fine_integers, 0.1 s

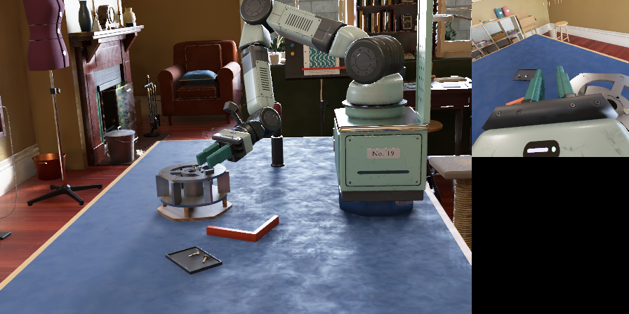R 423 116 162, 59 77 -24, 80 -60 2, 27. Camera 162 1527 528, 13 -96 -25, -99 -12 -5
42317,11564,16239,-18976,-9624,-14912,2674

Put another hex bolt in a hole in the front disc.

41849,16688,15350,-18944,-11102,-13266,2824
